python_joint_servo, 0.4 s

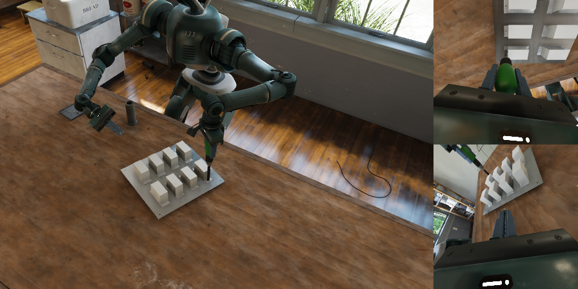R joints 57 24 -70 66 -47 61 -58, 507 22 83, -16 93 -34, 88 -2 -48, 2. L joints 106 80 -103 103 -87 92 -2, 405 433 177, 0 0 -100, -42 -91 0, 35. Torso joints 343. Base. Camera 1138 1023 1091, -58 -44 -68, -65 76 5
right.servo_j([0.989, 0.422, -1.221, 1.144, -0.826, 1.063, -1.008])
right.gripper.move(0.002)
left.servo_j([1.854, 1.393, -1.805, 1.794, -1.511, 1.607, -0.032])
left.gripper.move(0.035)
torso.move(0.343)
base.move(0.000, 0.000, 0.000)

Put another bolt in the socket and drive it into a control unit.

right.servo_j([0.906, 0.232, -1.065, 0.958, -0.815, 1.123, -1.593])
right.gripper.move(0.000)
left.servo_j([1.847, 1.397, -1.810, 1.797, -1.516, 1.593, -0.032])
left.gripper.move(0.000)
